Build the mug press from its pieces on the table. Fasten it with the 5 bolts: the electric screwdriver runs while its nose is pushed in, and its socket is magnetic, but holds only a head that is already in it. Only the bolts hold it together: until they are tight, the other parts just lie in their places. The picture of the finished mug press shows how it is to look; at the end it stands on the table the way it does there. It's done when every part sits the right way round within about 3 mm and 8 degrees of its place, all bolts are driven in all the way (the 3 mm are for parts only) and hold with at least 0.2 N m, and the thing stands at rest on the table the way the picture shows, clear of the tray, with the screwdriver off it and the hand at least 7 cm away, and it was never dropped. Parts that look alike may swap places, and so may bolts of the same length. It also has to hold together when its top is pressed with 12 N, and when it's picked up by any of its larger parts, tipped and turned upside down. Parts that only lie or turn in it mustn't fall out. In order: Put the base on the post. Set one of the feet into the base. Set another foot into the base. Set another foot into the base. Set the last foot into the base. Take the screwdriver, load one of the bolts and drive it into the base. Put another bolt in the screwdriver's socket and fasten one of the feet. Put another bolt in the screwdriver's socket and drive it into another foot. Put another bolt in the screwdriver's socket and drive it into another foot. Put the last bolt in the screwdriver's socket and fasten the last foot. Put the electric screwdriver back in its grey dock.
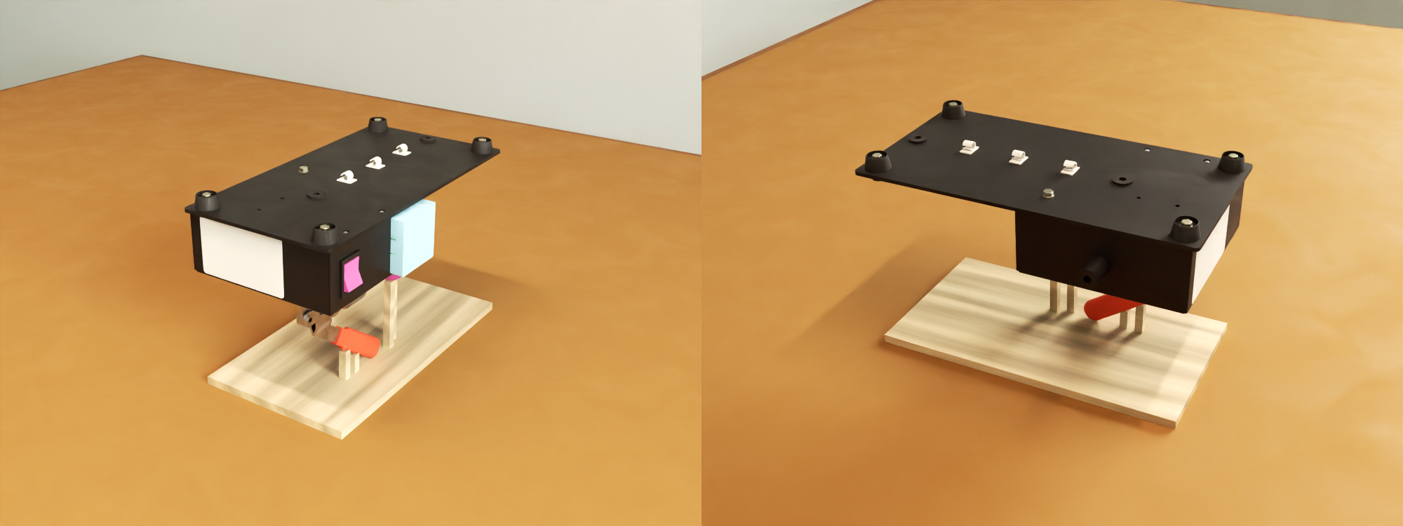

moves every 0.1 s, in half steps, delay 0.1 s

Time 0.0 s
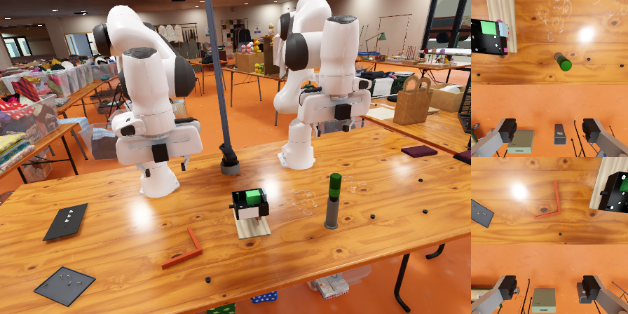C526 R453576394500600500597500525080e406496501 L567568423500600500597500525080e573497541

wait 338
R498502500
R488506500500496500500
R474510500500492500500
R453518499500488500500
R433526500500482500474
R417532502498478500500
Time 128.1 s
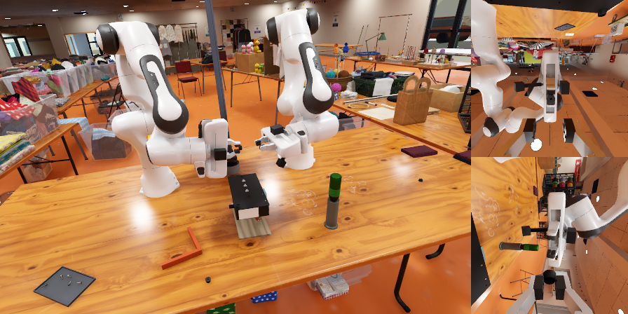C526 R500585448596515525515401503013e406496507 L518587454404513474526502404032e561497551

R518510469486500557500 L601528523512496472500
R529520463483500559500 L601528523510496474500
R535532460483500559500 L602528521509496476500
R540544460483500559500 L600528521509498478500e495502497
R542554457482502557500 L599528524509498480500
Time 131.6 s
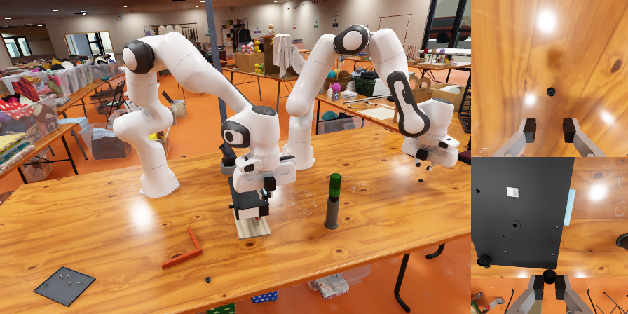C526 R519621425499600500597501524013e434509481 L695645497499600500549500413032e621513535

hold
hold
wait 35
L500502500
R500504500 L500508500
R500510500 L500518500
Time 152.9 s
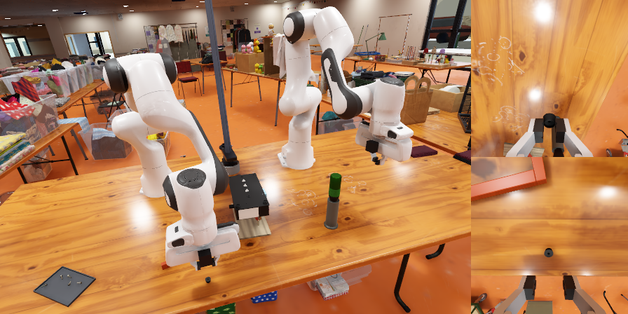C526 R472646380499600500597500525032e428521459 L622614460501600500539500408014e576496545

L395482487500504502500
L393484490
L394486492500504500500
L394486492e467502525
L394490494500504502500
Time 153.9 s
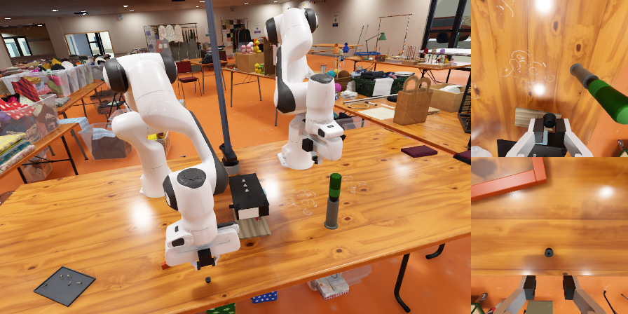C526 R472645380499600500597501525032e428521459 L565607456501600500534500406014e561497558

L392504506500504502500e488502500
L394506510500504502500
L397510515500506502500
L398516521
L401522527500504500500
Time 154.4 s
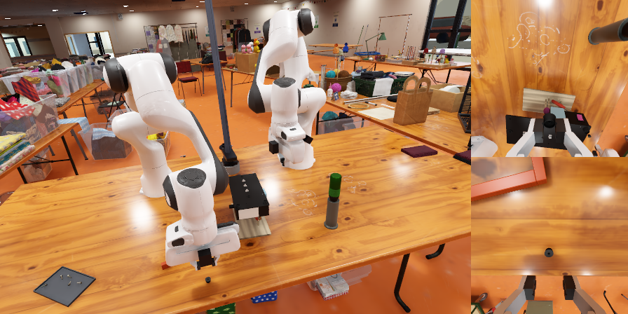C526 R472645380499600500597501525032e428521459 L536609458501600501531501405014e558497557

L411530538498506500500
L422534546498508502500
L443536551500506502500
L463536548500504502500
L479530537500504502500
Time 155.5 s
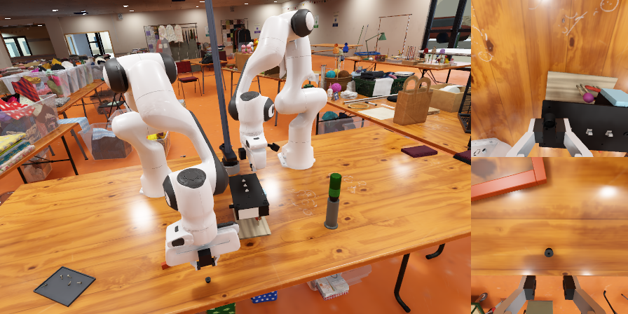C526 R472645380499600500597501525032e428521459 L511621475500600500525500403014e558497554

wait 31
R500506500 L500502500
R498512500 L500508500
R498524500 L498514500
R498534500 L498518500
R500542500 L498518500
R500542500 L500514500
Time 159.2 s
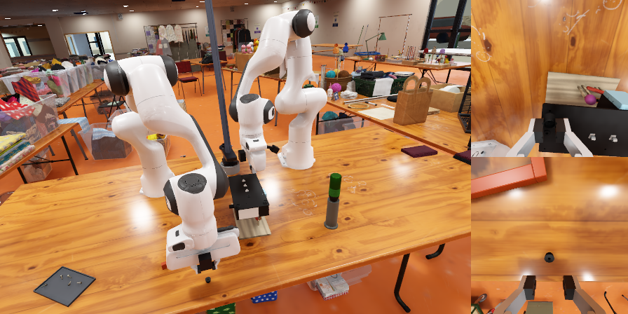C526 R471650380499600500597501525032e429523457 L511623475500600500525500403013e558497550

R500536500 L500510500
R500526500
R500516500 L500502500
R500508498
hold
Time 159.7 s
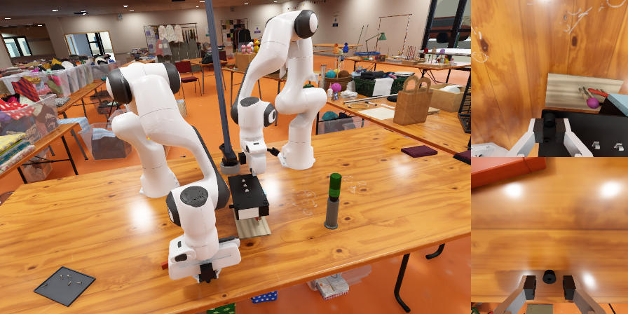C526 R471658380499600500597501525032e431528453 L511626475500600500525500403013e559497547

R500502500
R500500500500500500481
hold
hold
hold
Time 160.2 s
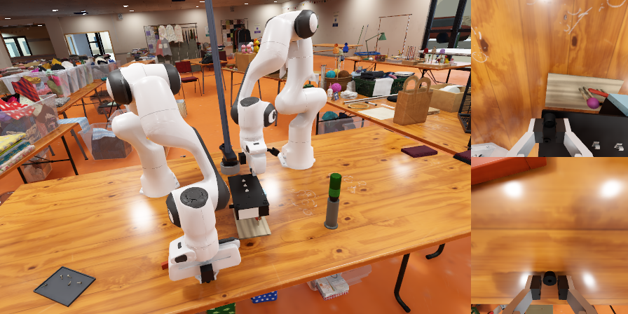C526 R471659380499600500597501525016e431528453 L511626475500600500525500403013e559497547

R500500500500500500496
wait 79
L500500500500500500515
L500500500500500500507
hold
hold
hold
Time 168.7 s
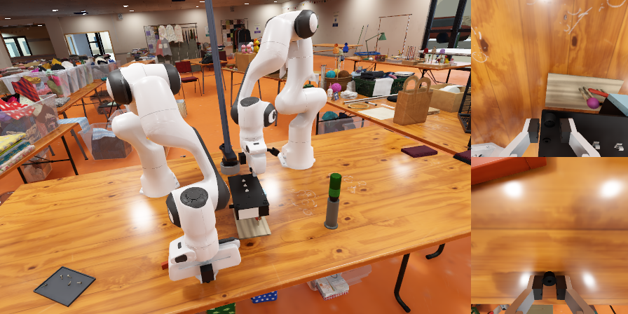C526 R471659380499600500597501525015e431528453 L511626475500600500525500403021e559497547

hold
R500498500
R500492502 L500496500
R500482502504500497500 L500488500500500502500
R503468506511502492500 L500478498497500507500
R504452512521504489500 L499468496496500517503
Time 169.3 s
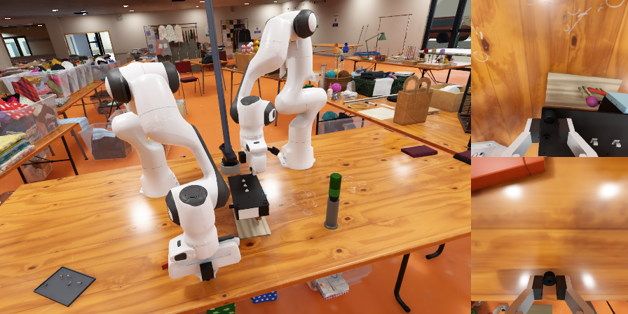C526 R471657380501600502597499525015e430527454 L511624475499600500525501403021e559497549

R508436525531504479500 L503458491492500529500
R512424539540504470500 L504450487490500540495
R518418552542504459500 L507444481487500550500e524498549
R526416563542502453500 L508442474486500557500
R529416571537502448500 L511442468487500559500
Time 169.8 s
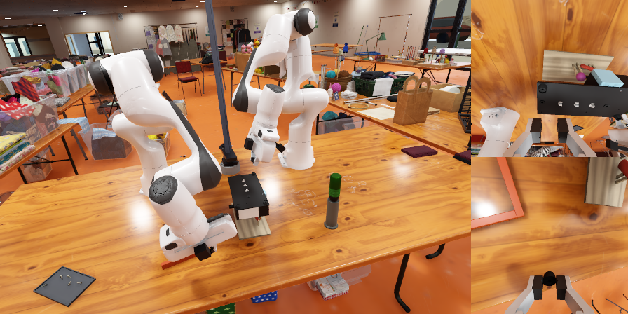C526 R475638390526592530593468517015e418519456 L512611471465593491524500403018e561497563

R529418574530504445500 L513442464487500559500
R530422578524506444500 L514440459487498559500
R530426578518508443500 L512440458487498559500
R530426578513508441500 L508446458487500559500
R530428578507510438500 L504452461487500559500
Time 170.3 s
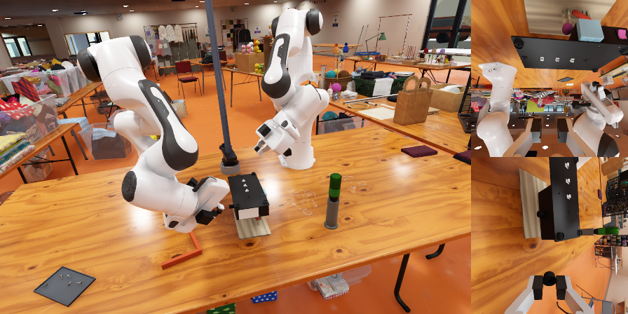C526 R483618410567560544566425502015e407509466 L515596461423560480525499403018e569496565

R532430578503514437500 L499458464487500561500
R532432580499518439500 L493464467487500559500
R532432578498518444500 L490474473488500552500
R534434578494518448500 L489482481490500544500
R538438577494516460500 L490492489495502531500
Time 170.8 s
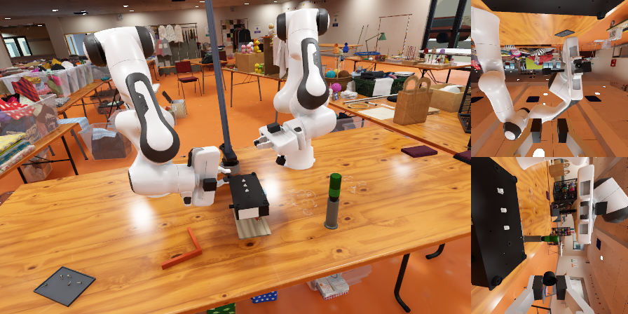C526 R491599431593516533518402497015e406501482 L514586453404513475525499403018e572495552

R540444575496512472500 L493496495497502521500
R540452567498506484500
R539462555499502492500
R530474540 L500500500
R520486525
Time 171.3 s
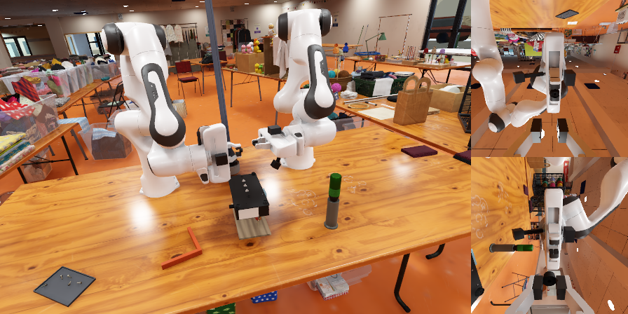C526 R502587448597500525500400500015e413497503 L512585452403501476524500403018e572496545

hold
hold
hold
R500500500
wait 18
L498500500
L494500499
L488502498
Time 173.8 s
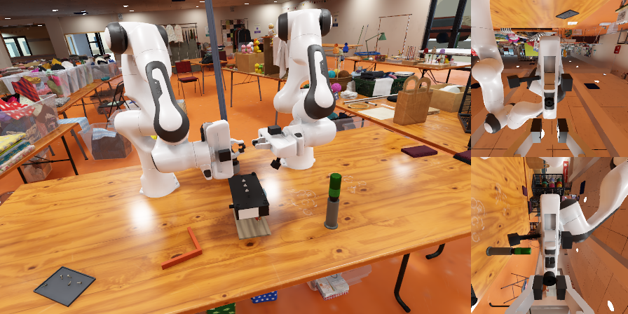C526 R503586450597500525500400500015e414497507 L512585452403501476524500403018e572496545

L479502495
L473502494
L471500494
L477500493
L483500496
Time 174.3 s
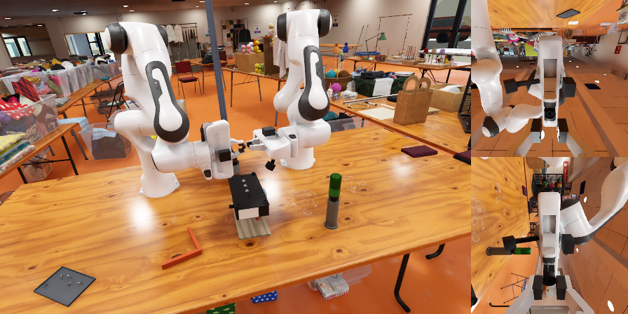C526 R504586450597500525500400500015e414497507 L507586451403501476524500403018e571496542

L490502499
L496500499
hold
hold
L500500500500500500493
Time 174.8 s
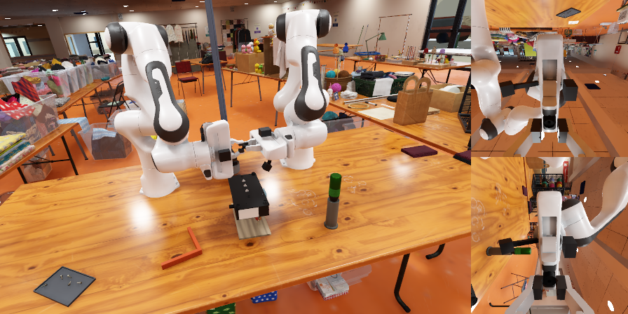C526 R503586450597500525500400500015e414497507 L504586450403501476524500403018e570497542

hold
hold
hold
L500500500500500500496
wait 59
R500500500500502500514
R500500500500502500509
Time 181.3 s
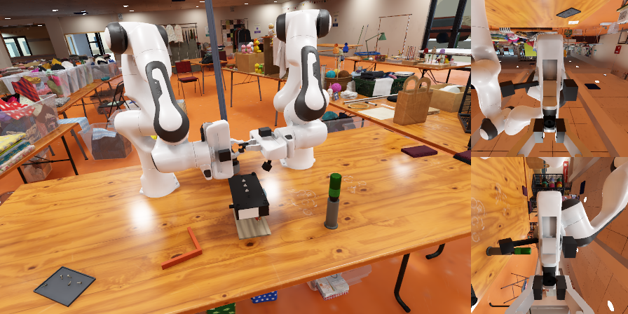C526 R503586450597500525500400500015e414497507 L504586450403501476524500403013e570497542

R500500500500500500500
hold
hold
R496500499 L502500502
R490500498 L507500503
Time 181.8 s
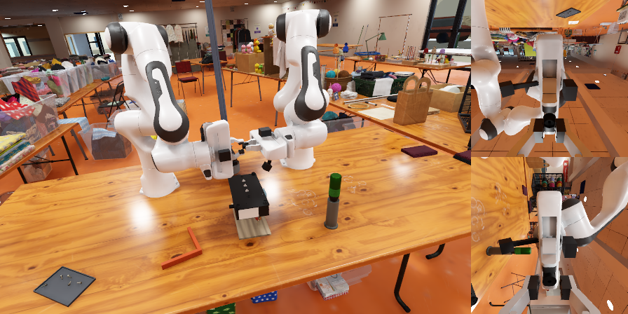C526 R503586450597500525500400500024e414497507 L504586450403501476524500403013e570497542

R477500493503500504500 L513500504501500496500
R468502491507500509500 L515498506502500490500
R457506486517500518500 L514496510505500477500
R449508481526498526485 L508498513509500464500
R438514475534500535500 L497502519511500452500
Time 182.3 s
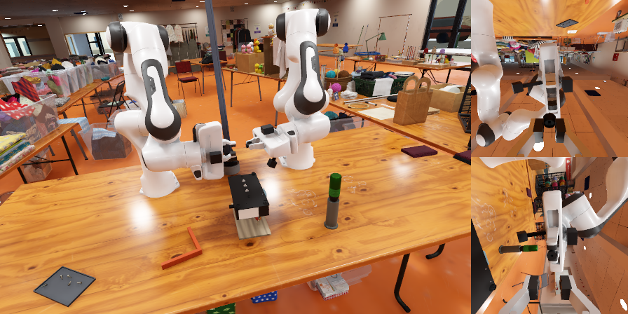C526 R495586447597507525509401491024e413496510 L507585452404513476524500403013e571496547

R431520470536502541500 L485510524514500443500
R422526465537504543500 L474518530513500439500
R417532460534506541500 L467528533513500437500
R413534456532510540500 L459540534513498437500
R411534457528512538500 L455550535513498439500
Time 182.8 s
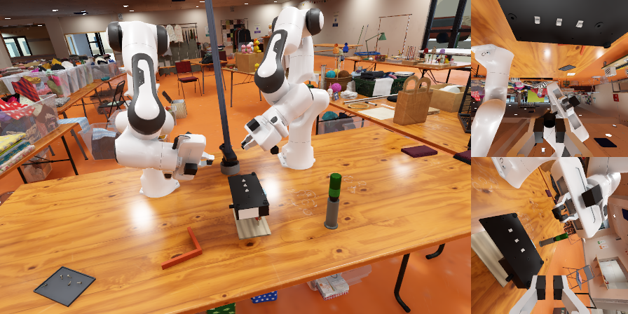C526 R475593438590533528542419459009e412496513 L502590459423561481524501403013e569496562

R411534457525512535500 L455562535513500439500
R410534455523512533500 L457570535513500441500e462504465
R419534458519512530500 L464568530512500448500
R430528462514510526500 L471562525509500454500
R434528465514510524500 L479560519510502458500
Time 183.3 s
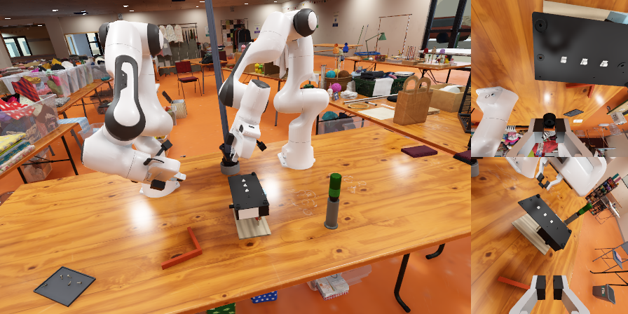C526 R452601427581553527556446438009e409496505 L492607468464593491525501403013e561496555

R428530462514512524500 L482558517510502458500
R419534458514516526500 L488556512510500460500
R414536454512518528500 L491542509508500471500
R412538454513518530500 L496528503505500481500
R412540454513518530500 L498512500502502490500
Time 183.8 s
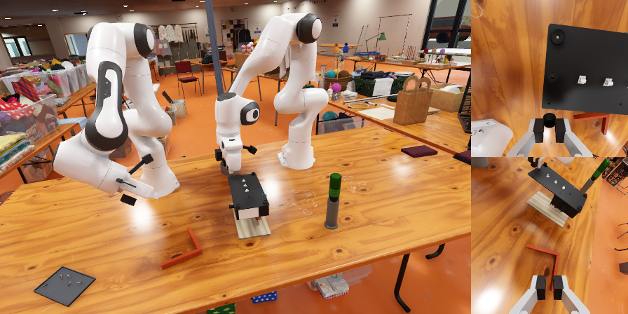C526 R431610417570568524557469424009e403497496 L488620471497600499525500403013e561499535

R412540454512520528500 L502504500
R412538454510522529500
R414538454508522529500
R414540452506524529500
R412542452506524529500
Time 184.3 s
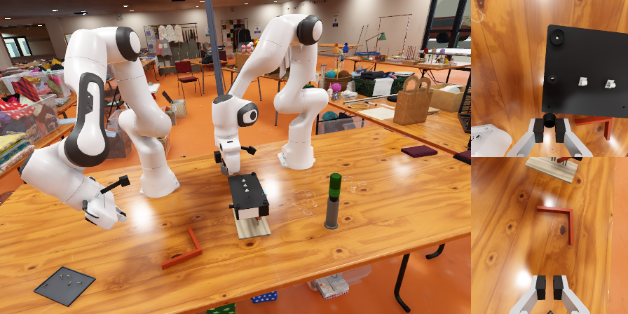C526 R408620404554582520546492412009e394500485 L488621471500600500524500403013e561500532

R412542452505526532500e464520463
R414544454503528532500
R416544454501532534500
R417544456501534536500
R421544457497536537500
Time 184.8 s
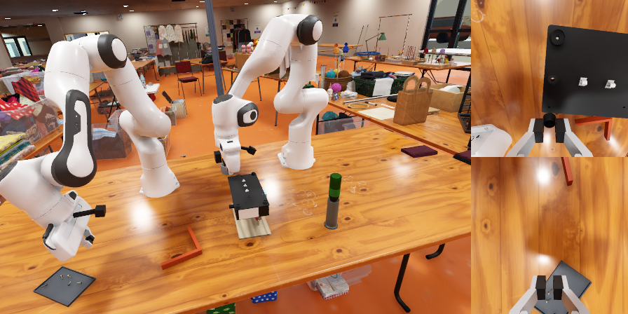C526 R384632392533594513521506402009e386505474 L488621471500600500524500403013e561500532

R427546460493540537500
R442542466491538538500
R458536476491534534500
R475526483492526526500
R487516492494516517500
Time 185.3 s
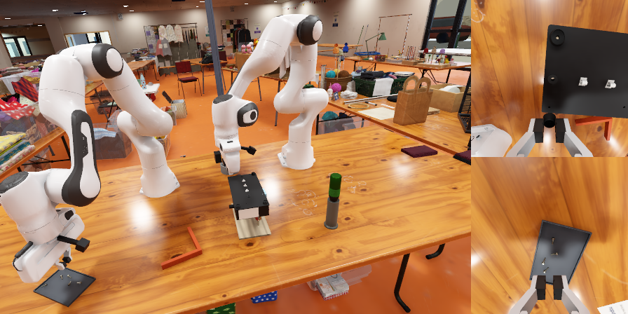C526 R368642384505600502485503401009e385511465 L488621471500600500524500403013e561500532

hold
R500502498498502502500
hold
hold
hold
hold
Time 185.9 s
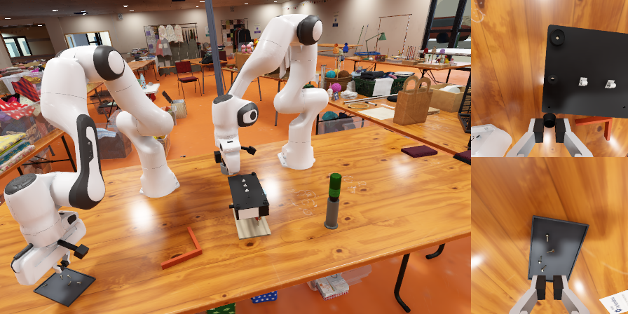C526 R367644383500600500480500402009e386512463 L488621471500600500524500403013e561500532

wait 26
L498504500501500496500
L498510500503500491500
L500516502504500489500
L502516500502500490500
L500514500501500492500
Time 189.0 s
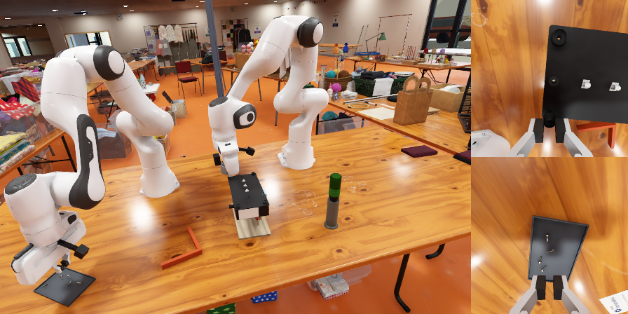C526 R367644383500600500480500402009e386512464 L488624471506600502525501403013e560501528

L498510500
L500506500
L500504500
hold
hold
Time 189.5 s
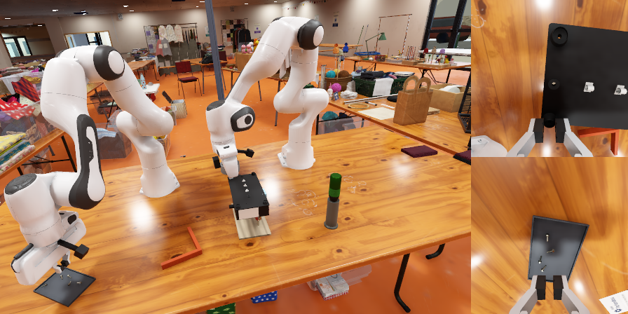C526 R367644383500600500480500402009e386512464 L488626471509600502524500403013e560503525

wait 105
L500500500500500500514
L500500500500500500507
hold
hold
hold
